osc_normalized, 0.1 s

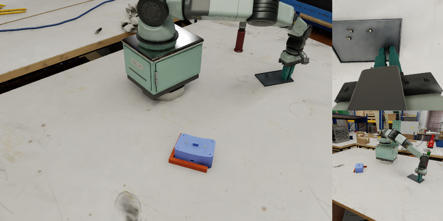R 296 480 18, 0 -1 -100, 25 97 -1, 11. Camera 875 -688 816, -59 48 -65, 63 78 0

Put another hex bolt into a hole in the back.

[0.000, 0.000, 0.000, 0.000, 0.000, 0.000, 0.76]
